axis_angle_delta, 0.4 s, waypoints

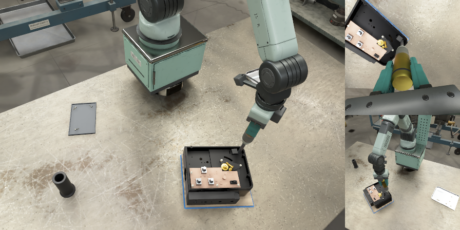R 484 -21 243, 0 11 -99, -34 94 10, 33. Camera 662 -489 829, -46 40 -80, 57 82 8

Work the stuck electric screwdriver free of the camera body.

position: 0.2 -0.5 0.0; rotation: 0.68 0.73 0.04 1.9; gripper: 0.1
